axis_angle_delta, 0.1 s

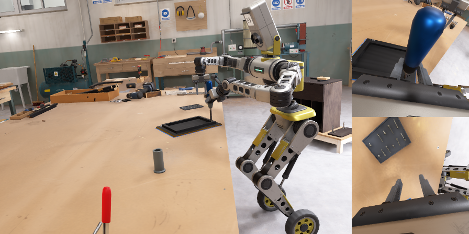R 352 -354 123, 1 0 -100, -99 14 -1, 45. L 413 14 148, 24 -82 -53, -96 -28 -1, 34. Base. Camera 937 1622 521, -19 -95 -26, -97 22 -8

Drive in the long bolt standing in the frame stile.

right position: 0.0 0.0 0.0
left position: -0.1 0.0 -0.2; rotation: 0.48 0.85 -0.22 0.4; gripper: 2.4
base: 0.0 0.0 0.0
